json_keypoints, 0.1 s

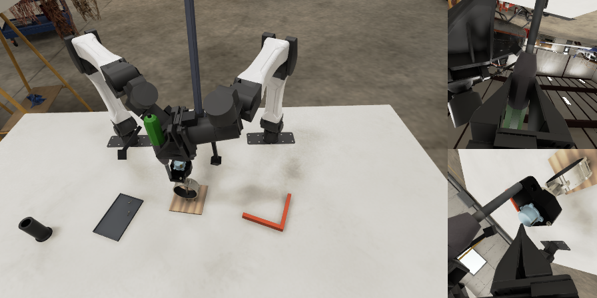R 336 -20 219, 26 66 -70, -49 -54 -69, 0. L 383 -37 297, 2 -98 -18, 100 2 1, 30. Camera 752 130 717, -66 -3 -75, -1 100 -3
{"right": {"points": [305.1, -99.7, 303.2, 340.8, -14.8, 225.7, 331.0, -25.6, 212.0]}, "left": {"points": [381.1, 81.5, 318.4, 408.2, -36.2, 297.4, 358.0, -37.0, 297.1]}}

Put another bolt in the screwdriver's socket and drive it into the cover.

{"right": {"points": [305.2, -99.6, 303.5, 340.9, -14.7, 226.0, 331.1, -25.4, 212.2]}, "left": {"points": [381.1, 81.5, 318.4, 403.2, -36.3, 297.4, 363.0, -36.9, 297.1]}}
